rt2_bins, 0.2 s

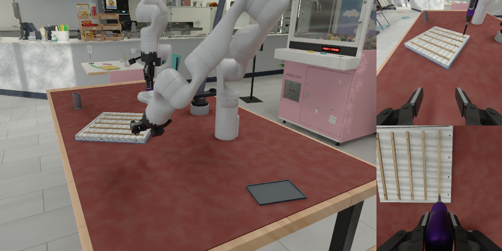R 276 -1 189, 3 2 -100, -55 -83 -3, 35. L 434 380 119, 0 -77 -64, -100 0 0, 60. Camera 730 1251 489, -44 -82 -36, -88 47 0

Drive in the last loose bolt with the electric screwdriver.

0 129 129 128 127 130 128 254 128 128 128 128 128 128 75
